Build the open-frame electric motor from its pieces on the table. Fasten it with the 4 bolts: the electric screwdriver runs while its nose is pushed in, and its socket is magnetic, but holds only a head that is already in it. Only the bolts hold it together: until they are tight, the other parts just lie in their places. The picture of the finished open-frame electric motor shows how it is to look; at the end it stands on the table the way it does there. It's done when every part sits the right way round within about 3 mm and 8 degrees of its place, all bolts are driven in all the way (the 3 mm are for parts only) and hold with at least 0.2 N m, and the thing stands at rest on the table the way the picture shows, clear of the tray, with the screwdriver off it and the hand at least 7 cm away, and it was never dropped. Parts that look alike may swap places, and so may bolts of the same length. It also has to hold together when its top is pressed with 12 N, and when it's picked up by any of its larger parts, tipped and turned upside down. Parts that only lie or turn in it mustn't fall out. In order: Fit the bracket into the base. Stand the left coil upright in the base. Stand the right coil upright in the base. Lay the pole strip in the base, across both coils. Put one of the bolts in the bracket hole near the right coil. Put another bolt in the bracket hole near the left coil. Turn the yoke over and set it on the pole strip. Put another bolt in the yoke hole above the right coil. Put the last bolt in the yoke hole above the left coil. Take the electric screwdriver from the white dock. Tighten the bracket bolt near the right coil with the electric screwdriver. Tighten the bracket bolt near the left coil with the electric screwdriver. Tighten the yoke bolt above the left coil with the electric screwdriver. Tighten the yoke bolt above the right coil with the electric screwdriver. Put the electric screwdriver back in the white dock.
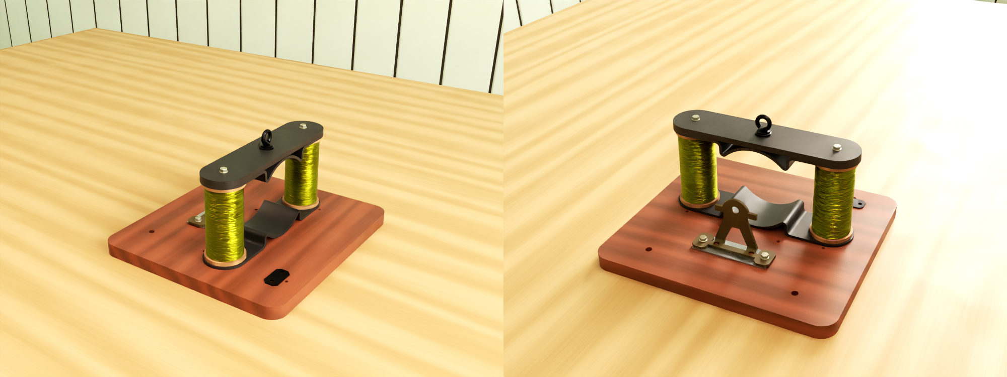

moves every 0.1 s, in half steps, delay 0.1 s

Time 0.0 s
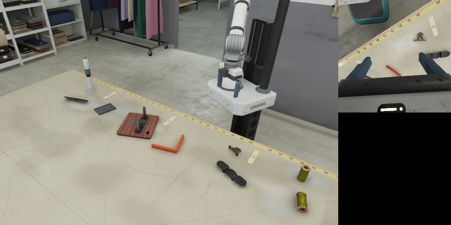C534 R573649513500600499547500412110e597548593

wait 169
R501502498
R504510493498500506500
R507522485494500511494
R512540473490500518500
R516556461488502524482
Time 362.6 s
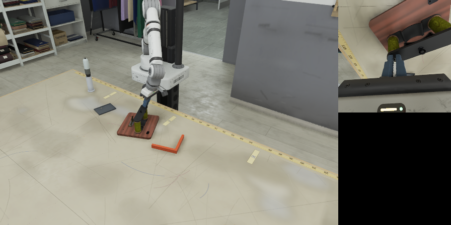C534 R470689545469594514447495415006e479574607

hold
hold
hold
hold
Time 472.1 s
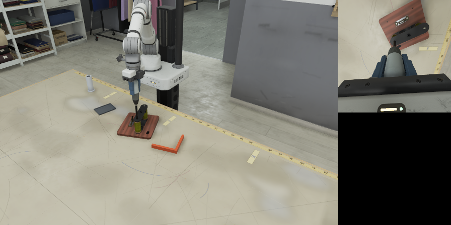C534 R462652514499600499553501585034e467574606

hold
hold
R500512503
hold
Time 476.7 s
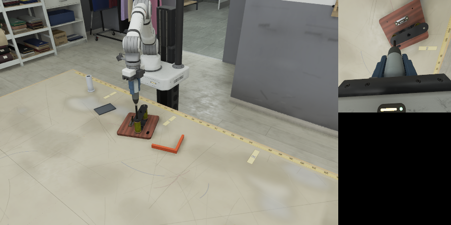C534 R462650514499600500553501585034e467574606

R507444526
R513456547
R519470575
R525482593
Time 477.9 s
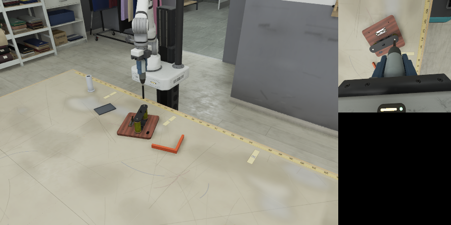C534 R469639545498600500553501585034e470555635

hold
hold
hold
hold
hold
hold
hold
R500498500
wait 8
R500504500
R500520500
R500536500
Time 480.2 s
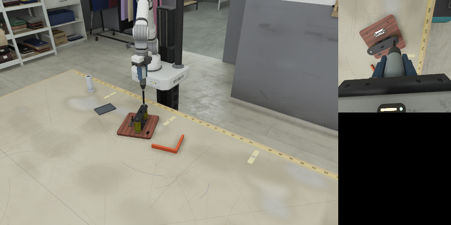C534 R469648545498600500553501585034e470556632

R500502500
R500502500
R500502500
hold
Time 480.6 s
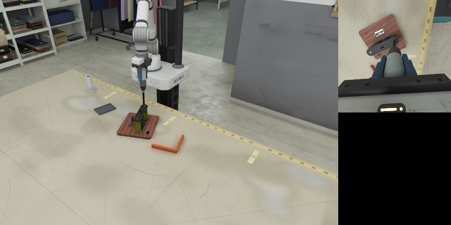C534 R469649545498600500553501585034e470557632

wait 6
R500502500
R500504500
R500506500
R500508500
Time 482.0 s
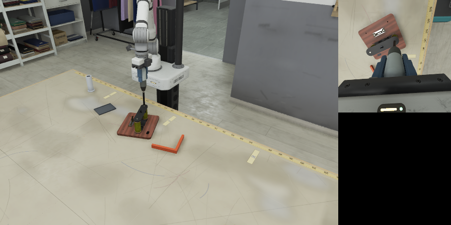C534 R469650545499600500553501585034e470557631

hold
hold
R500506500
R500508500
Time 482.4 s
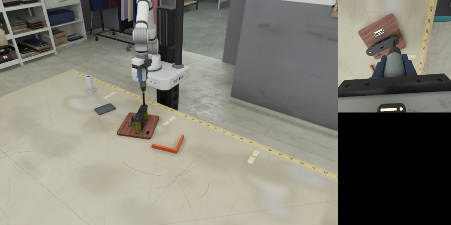C534 R469651545499600500553501585034e470557631

hold
hold
R499508502
hold
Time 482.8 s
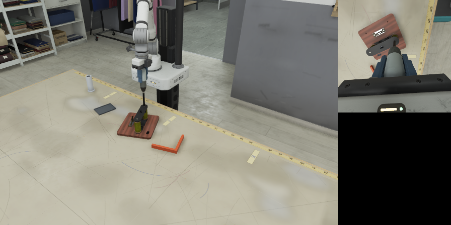C534 R469651545499600500553501585034e470557631

hold
R498508499
hold
hold
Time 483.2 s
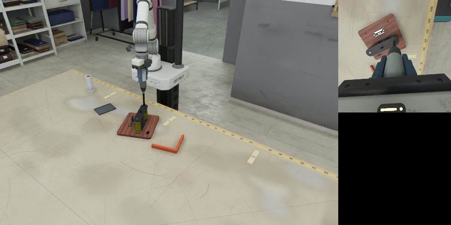C534 R469651545499600500553501585034e470557631

hold
R500508500
hold
hold
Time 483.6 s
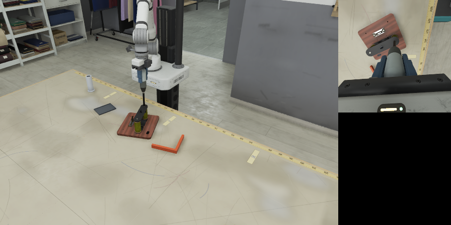C534 R469651545499600500553501585034e470557631

R499508502
hold
hold
R500508500
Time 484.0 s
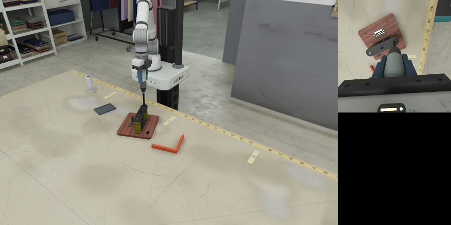C534 R469652545499600500553501585034e470557631

hold
R500508500
hold
hold
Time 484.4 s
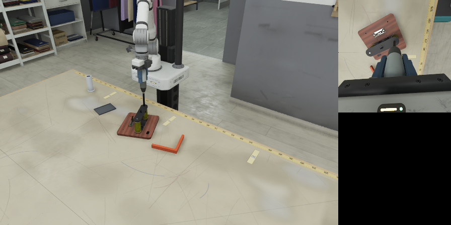C534 R469652545499600500553501585034e470557631

R499508502
hold
R500508500
hold
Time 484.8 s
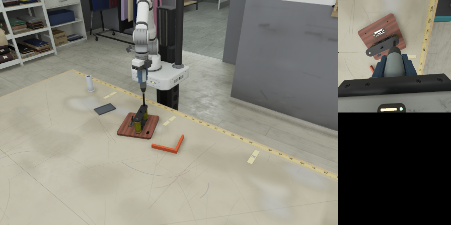C534 R469652545499600499553501585034e470557631

R500508500
hold
R497508500
hold
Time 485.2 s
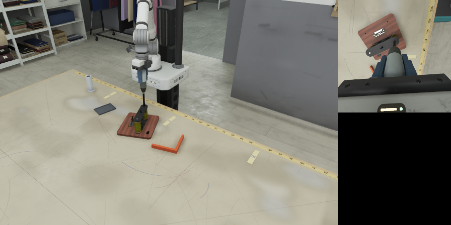C534 R469652545499600500553501585034e470557631

R500510500
hold
R500508500
hold
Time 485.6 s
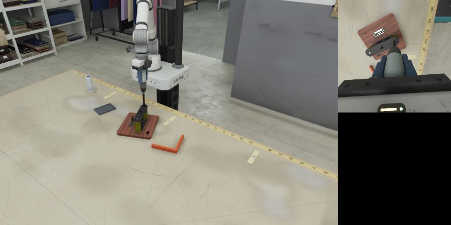C534 R469652545499600500553501585034e470557631

hold
R499510502
hold
hold
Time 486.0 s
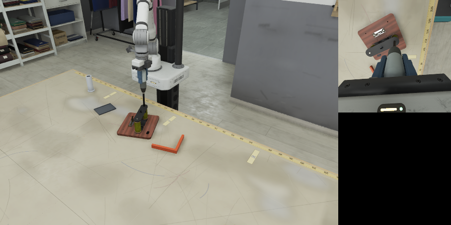C534 R469652545499600500553501585034e470557631

R500508500
hold
R500510500
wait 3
R500508500
hold
hold
R499510502
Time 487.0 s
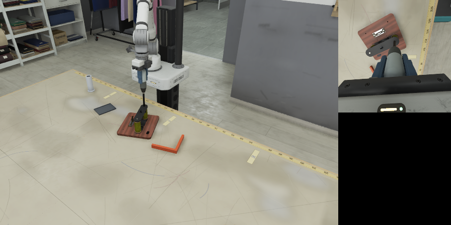C534 R469652545499600500553501585034e470557631

hold
hold
hold
hold
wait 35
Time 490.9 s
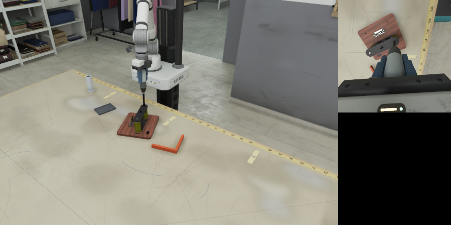C534 R469652545499600500553501585034e470557631

hold
hold
hold
hold
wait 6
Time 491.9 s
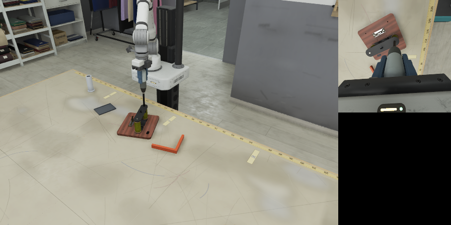C534 R469652545499600500553501585034e470557631

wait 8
R500506500
R500502500
R499490502
R497478500
R496462502
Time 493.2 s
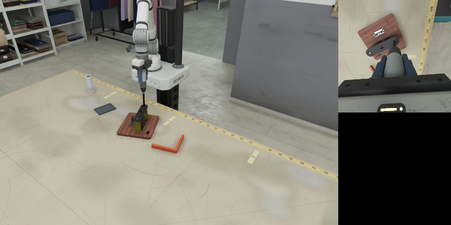C534 R469651545499600500553501585034e470557631

R492444504
R475446511
R455458517
R427476526
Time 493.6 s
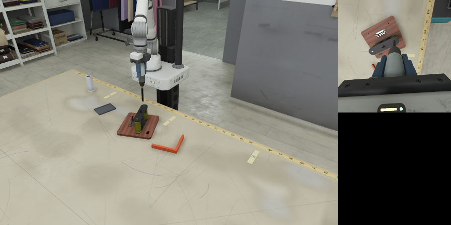C534 R467642546498600500553501585034e469555635

R410490534
R403496542
R404496548
R404500551
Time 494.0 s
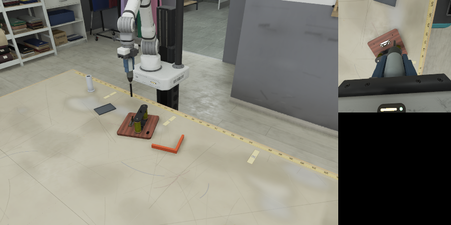C534 R449639552499600500553500585034e464553640

R404502553
R406502557
R409498560
R409496560
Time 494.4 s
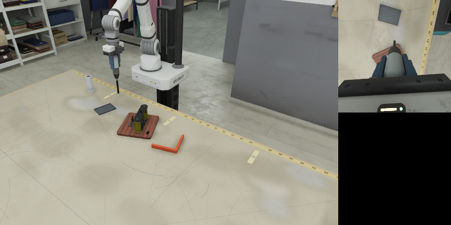C534 R429640563499600500553501585034e460552646

R410498563
R413500565
R418500572
R421500575
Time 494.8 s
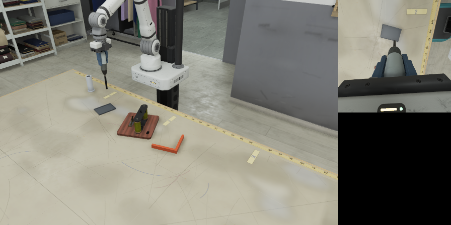C534 R410640576498600500553501585034e456551651

R422498576
R424498580
R429500584
R433500588
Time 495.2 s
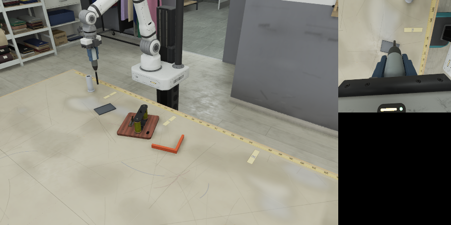C534 R393640592498600500553501585034e454550656

R435500589
R438500591
R442500592
R448498592
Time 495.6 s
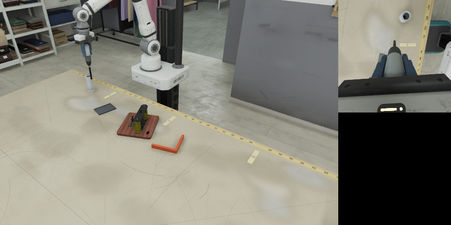C534 R379641611498600500553501585034e451550661

R452500587
R463506573
R477512553
R490514528
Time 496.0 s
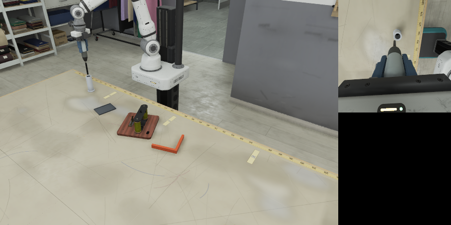C534 R369642629498600500553501585034e449550665

R497512510
hold
R502500501
hold
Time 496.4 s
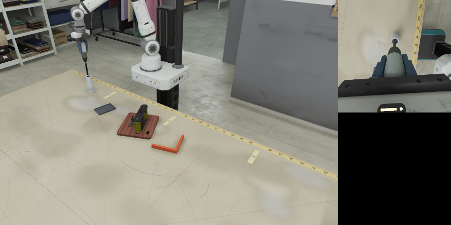C534 R368644632498600501553500585034e448550665

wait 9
R500498500
R500504500
R502512501
R503528500
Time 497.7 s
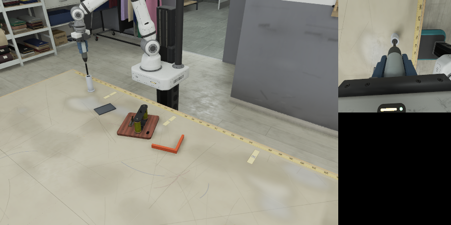C534 R368645632498600501553500585034e448550665

R503542500
R503560500
R500568500
R500570500
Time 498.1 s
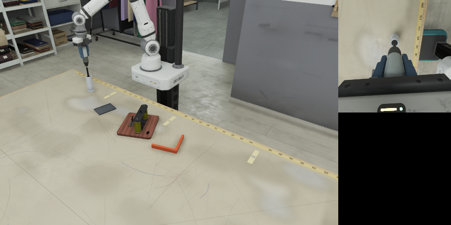C534 R368654632498600501553501585034e445551664

R500564500
R502554501
R500540500
R500526500
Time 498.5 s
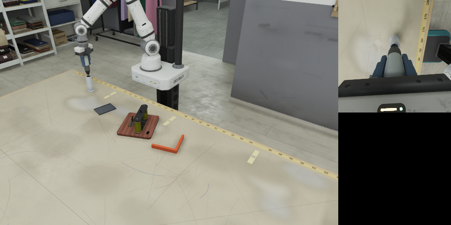C534 R368668632498600501553500585034e438553661

R502516501
R502508501
R500504500
hold
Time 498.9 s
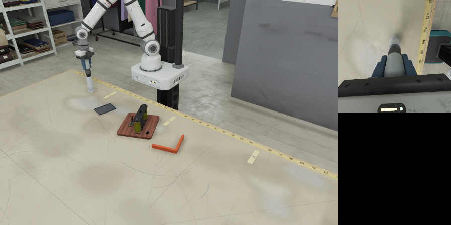C534 R368673632498600501553500585034e435554660

hold
hold
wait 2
R500500500500500500520
hold
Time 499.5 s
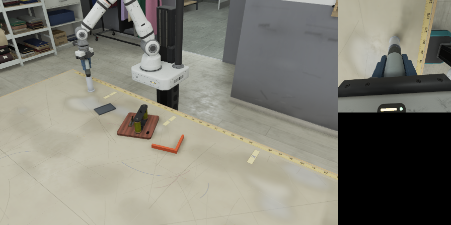C534 R368673632498600501553500585034e435555659

hold
hold
hold
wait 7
R500494500
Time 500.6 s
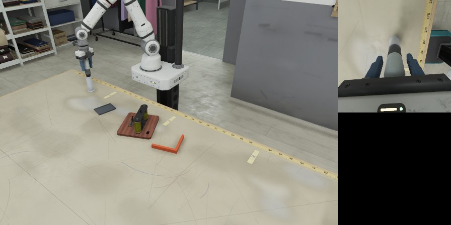C534 R368673632498600501553500585054e435555659

R501480498
R501460498
R504434498
R504420498
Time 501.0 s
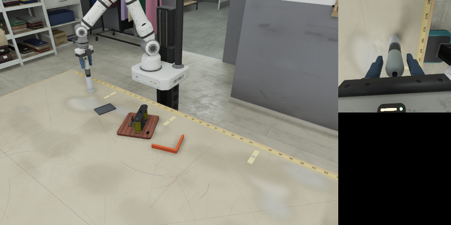C534 R369667632498600501553501585054e437554660

R501414498
R501424498
R501444498
R500466500
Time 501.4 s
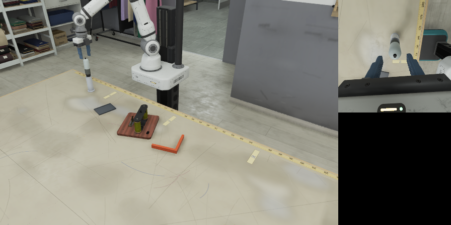C534 R369651632498600501553501585054e446551664

hold
R498496499
hold
R500500500
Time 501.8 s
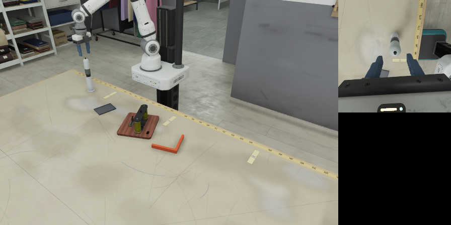C534 R369648632498600501553501585054e447550664

hold
hold
hold
hold
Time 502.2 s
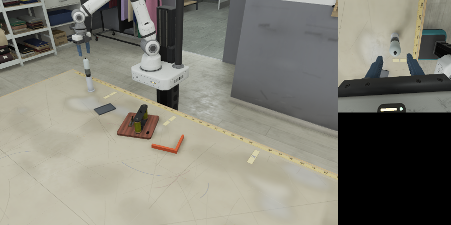C534 R369648632498600501553500585054e447550664

hold
hold
hold
hold
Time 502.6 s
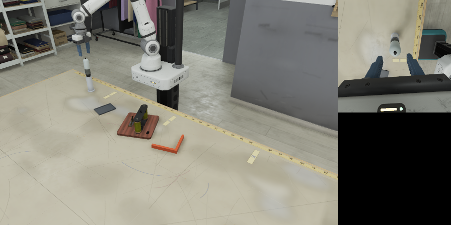C534 R369648632498600501553500585054e447550664

done
